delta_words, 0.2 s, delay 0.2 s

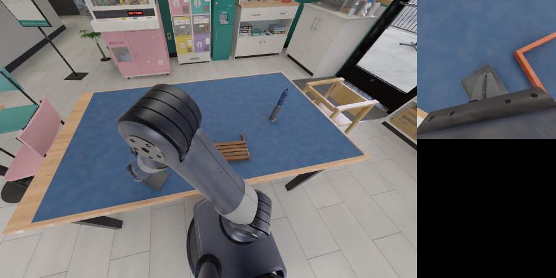R -307 635 302, -33 84 43, 65 -12 75, 6. Base. Camera 687, 0 80 60, 100 0 0

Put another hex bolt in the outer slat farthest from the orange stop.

R right 64 up 17 away 19 tipaway 8 ccw 11 tipright 25 close 1 B500500500
